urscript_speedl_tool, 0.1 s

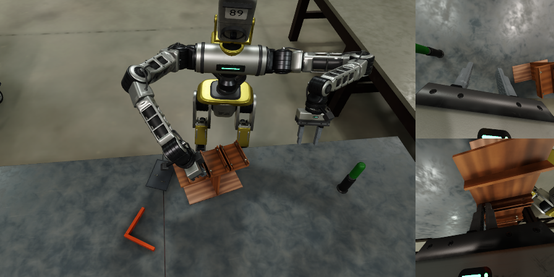R 6 907 559, 43 89 16, -36 0 93, 6. L 394 818 644, -2 91 -42, -100 0 4, 50. Base. Camera 1880, 2 78 62, 100 -3 0

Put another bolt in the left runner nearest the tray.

speedl(in_tool([0.000, 0.000, 0.000, 0.00, 0.00, 0.00]), a=5) # right
rq_move(206) # right
speedl(in_tool([0.000, 0.000, 0.000, 0.00, 0.00, 0.00]), a=5) # left
rq_move(139) # left
set_base([0.000, 0.000, 0.00])
